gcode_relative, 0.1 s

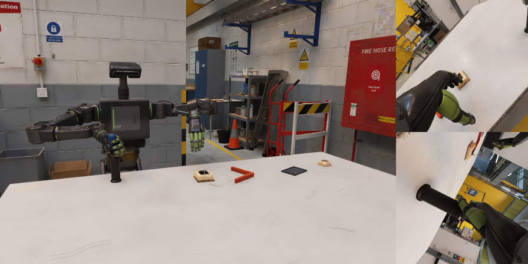R 564 -142 129, 87 -41 -27, 42 91 0, 0, tips 66 95 79, 23 81 106, 5 86 113, -13 78 106, -33 72 92. L 501 277 120, 0 1 -100, -97 26 0, 85, tips 15 3 125, 21 -97 125, 4 -97 125, -12 -98 122, -28 -97 106. Base. Camera 1826 -202 468, -92 35 -19, 35 94 1

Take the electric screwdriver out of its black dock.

T1 M100 (thumb) 0.8 0.0 -1.3
T1 M100 (middle) 0.4 -14.6 -7.0
T1 M100 (ring) 0.9 -12.7 -6.9
T1 M100 (little) -0.2 1.2 0.9
T2 G91 G1 X0.0 Y0.0 Z0.0 A0.0 B0.0 C0.0 S85.6
